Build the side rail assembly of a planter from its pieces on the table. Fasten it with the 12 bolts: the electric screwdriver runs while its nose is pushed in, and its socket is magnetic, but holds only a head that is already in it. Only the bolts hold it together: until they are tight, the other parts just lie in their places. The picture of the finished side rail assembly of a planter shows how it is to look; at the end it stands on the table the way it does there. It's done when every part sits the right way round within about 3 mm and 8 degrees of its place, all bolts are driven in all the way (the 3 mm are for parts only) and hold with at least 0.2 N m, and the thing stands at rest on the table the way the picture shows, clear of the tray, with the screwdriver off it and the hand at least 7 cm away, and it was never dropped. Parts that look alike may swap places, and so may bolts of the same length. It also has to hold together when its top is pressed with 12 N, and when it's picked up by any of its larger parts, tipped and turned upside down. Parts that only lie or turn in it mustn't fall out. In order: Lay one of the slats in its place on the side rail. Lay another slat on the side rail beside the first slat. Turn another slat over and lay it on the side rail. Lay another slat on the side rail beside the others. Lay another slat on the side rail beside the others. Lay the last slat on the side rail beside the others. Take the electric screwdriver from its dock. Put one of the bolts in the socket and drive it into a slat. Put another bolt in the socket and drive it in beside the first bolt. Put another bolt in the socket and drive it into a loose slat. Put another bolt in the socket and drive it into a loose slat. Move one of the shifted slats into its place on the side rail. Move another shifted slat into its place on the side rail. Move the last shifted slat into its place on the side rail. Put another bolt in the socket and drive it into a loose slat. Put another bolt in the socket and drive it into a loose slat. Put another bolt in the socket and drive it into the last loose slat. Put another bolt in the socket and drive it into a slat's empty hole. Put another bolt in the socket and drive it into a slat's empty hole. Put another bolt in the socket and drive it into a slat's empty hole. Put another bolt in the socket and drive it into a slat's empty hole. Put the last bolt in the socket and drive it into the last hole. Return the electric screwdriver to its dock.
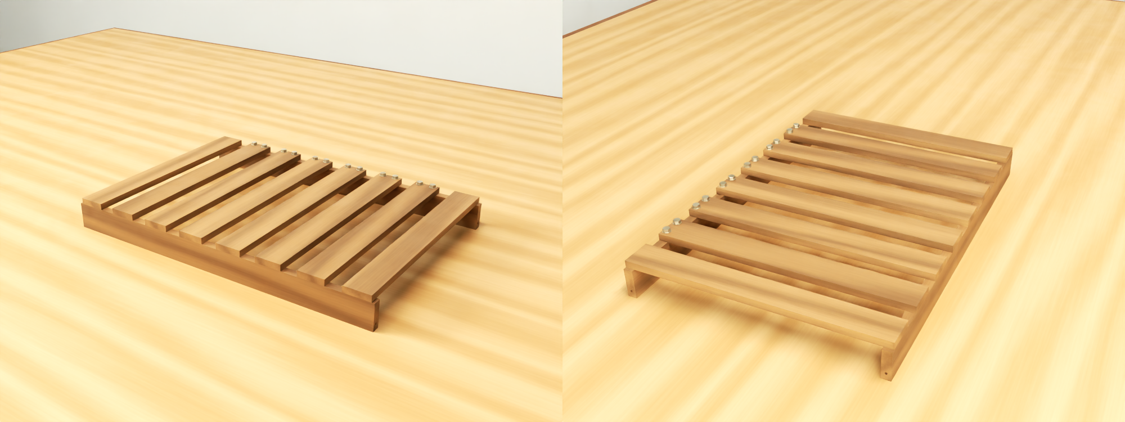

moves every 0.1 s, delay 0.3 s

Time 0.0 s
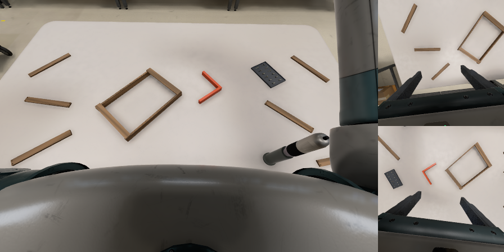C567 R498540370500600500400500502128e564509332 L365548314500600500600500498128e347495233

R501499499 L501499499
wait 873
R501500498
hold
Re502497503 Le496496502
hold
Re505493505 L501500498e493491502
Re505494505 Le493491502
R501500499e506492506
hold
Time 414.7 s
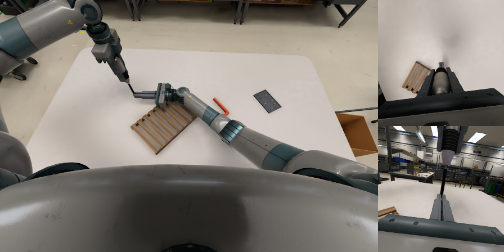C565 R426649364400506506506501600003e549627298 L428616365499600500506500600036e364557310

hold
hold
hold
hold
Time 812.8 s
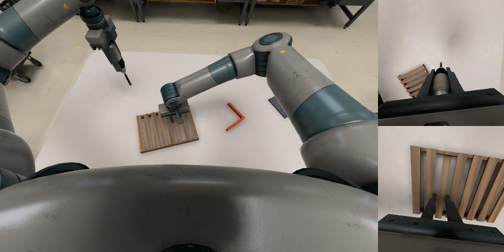C566 R479670334497599512402500478029e558572336 L419614372500600500506500600036e362562311

R500503499
R501502499
hold
R501500500500500500494
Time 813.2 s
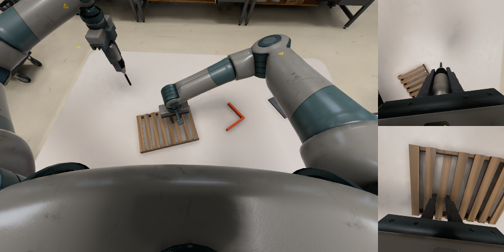C566 R479672334497599512402500478029e558573336 L419614372500600500506500600036e362562311

hold
hold
hold
hold
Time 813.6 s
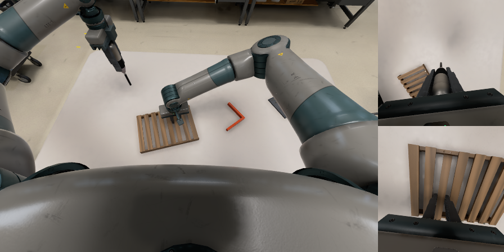C566 R479673334497599512402500478024e558573336 L419614372500600500506500600036e362562311

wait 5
Re503508498
hold
hold
hold
hold
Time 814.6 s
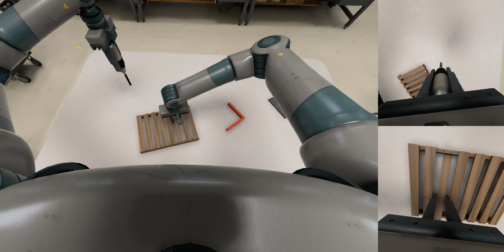C566 R479673334497599512402500478025e558574336 L419614372500600500506500600036e362562311

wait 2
R501498499
R500497499
R500496500
R500494501
R501491501
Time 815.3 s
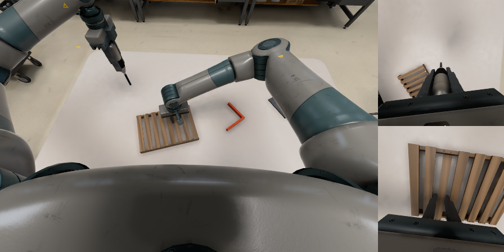C566 R479672334497599512402500478025e559575335 L419614372500600500506500600036e362562311

R501489500
R501488500
R501488500
R501487499
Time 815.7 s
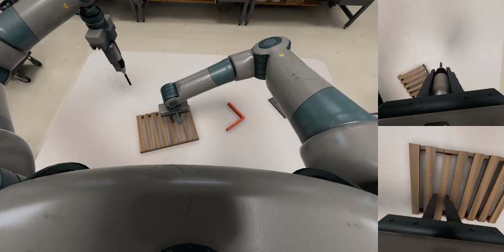C566 R479670334497599512402500478025e559574336 L419614372500600500506500600036e362562311

R501487498
R501489497499499500500
R502492496497499499500
R503497494493499498500
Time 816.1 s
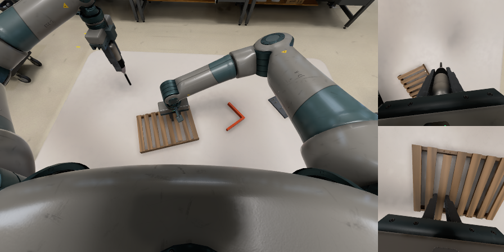C566 R479667335497599512402500478025e559572336 L419614372500600500506500600036e362562311

R504501492491499498500
R503503492491499498500
R503502493
R502501496496500499500
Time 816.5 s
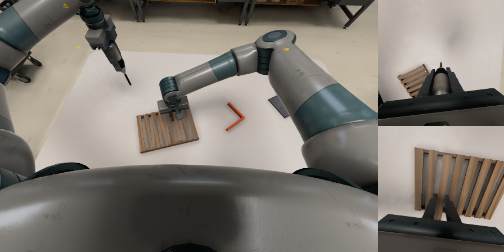C566 R479665333498600507403500477025e559570337 L419614372500600500506500600036e362562311

hold
R501499498
hold
hold
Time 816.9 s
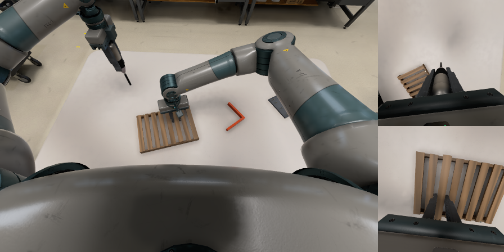C566 R480666332500600501403500477025e559571336 L419614372500600500506500600036e362562311

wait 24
R501502499
R501505500
R501508500
R501509500
R501508499
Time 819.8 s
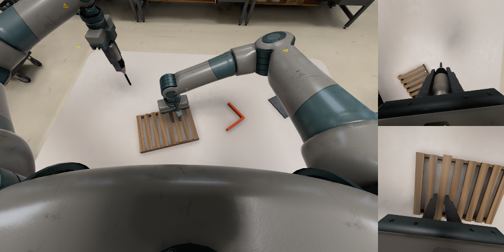C566 R480666332500600500403500477025e559571336 L419614372500600500506500600036e362562311

R500506498
R500505498
R501504499
R501503499
